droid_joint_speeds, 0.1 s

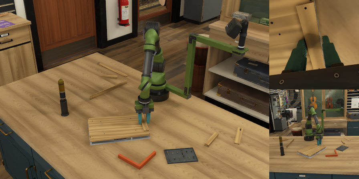R joints -28 23 4 121 -14 42 -33, 302 182 42, 0 0 -100, -83 56 -1, 34. Camera 1329 1145 1051, -61 -61 -50, -71 70 0

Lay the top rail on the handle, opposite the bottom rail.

[0.02, -0.12, 0.01, -0.04, -0.04, 0.19, -0.07, 0.64]
